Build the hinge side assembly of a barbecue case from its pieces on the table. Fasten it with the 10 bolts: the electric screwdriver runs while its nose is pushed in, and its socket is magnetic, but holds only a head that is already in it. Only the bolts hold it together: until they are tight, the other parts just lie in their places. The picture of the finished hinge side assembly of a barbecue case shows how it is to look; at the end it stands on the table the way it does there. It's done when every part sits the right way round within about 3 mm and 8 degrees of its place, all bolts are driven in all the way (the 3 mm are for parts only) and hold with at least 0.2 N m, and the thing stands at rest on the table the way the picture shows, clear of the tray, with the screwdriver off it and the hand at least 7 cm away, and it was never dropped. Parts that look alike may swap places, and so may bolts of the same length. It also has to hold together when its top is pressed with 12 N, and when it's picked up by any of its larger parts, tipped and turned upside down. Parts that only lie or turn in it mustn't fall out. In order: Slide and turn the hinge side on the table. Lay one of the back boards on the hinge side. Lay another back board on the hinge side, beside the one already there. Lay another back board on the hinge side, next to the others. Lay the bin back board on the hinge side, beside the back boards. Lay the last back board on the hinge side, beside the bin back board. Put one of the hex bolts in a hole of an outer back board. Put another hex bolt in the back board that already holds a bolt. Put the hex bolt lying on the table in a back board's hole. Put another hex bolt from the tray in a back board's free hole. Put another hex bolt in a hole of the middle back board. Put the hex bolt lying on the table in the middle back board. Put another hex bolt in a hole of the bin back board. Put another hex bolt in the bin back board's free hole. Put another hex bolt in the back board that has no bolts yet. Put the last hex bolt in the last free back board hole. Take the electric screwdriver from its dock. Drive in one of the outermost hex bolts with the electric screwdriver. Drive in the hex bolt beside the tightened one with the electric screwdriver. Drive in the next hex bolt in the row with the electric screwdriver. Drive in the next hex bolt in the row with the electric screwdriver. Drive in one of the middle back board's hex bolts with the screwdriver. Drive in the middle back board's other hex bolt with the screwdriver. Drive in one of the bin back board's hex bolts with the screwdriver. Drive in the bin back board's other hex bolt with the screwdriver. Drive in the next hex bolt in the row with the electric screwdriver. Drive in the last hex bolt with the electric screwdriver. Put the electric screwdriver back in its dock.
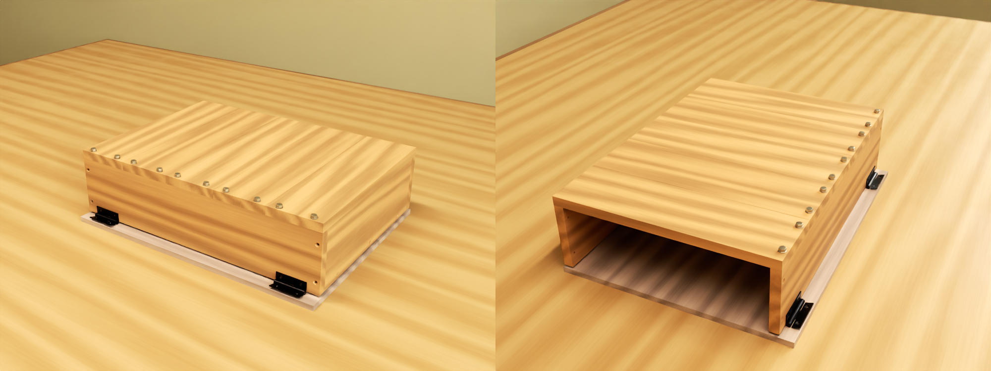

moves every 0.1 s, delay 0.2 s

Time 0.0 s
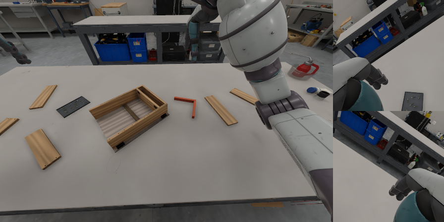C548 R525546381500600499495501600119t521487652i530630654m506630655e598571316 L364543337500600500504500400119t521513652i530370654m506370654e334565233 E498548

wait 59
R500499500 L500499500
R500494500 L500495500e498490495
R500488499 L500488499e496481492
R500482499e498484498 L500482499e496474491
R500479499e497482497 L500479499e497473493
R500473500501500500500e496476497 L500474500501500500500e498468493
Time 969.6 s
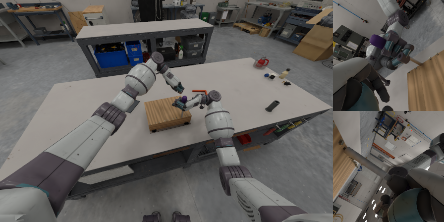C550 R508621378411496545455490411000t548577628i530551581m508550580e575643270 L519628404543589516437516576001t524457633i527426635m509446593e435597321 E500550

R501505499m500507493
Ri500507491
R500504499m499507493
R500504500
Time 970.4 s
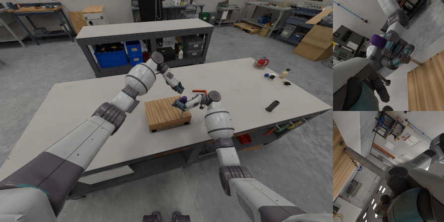C550 R508622378411496545455490411000t548577628i530551581m507550580e575643270 L519628404543589516437516576001t524457633i527426635m509446593e435597321 E500550

R501504500
hold
Rm501507494
R501505500
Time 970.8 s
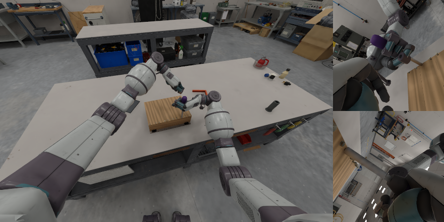C550 R508622378411496545455490411000t548577628i530551581m507550580e575643270 L519628404543589516437516576001t524457633i527426635m509446593e435597321 E500550

hold
hold
Ri502507492
hold
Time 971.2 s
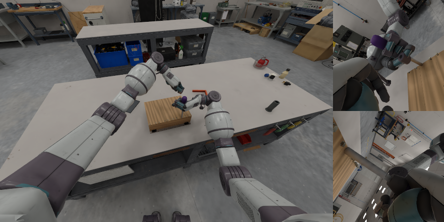C550 R508622378411496545455490411000t548577628i530551581m508550581e575643270 L519628404543589516437516576001t524457633i527426635m509446593e435597321 E500550

hold
Ri501507491m500506493
hold
hold
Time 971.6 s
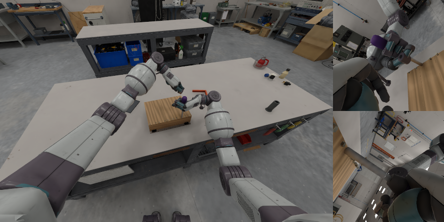C550 R508622378411496545455490411000t548577628i530551581m508550581e575643270 L519628404543589516437516576001t524457633i527426635m509446593e435597321 E500550

hold
hold
hold
Re466507499
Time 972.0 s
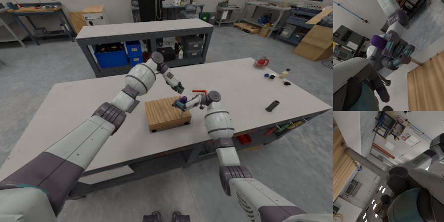C550 R508622378411496545455490411000t548577628i530551581m508550580e575643270 L519628404543589516437516576001t524457633i527426635m509446593e435597321 E500550

hold
R498503499e485503498
R501502500e508499498
R503500499m499506493e510499498
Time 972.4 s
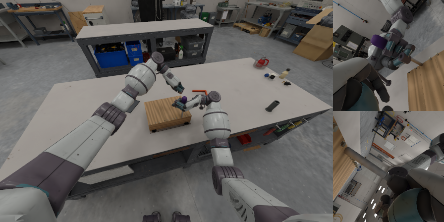C550 R508622378411496545455490411000t548577628i530551581m508550580e568644270 L519628404543589516437517576001t524457633i527426635m509446593e435597321 E500550

R503499499e511499498
R501495499i500507491e512499499
R501492499e513498499
R496489497e514498499
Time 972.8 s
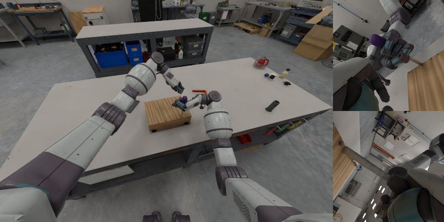C551 R508621378411495545455490411000t548577628i530551581m507550580e572643270 L519628404543589516437516576001t524457633i527426635m509446593e435597321 E500550

R489488495e508498498
R482493492501500501500m500506493
R478496492e498503495
R483500494
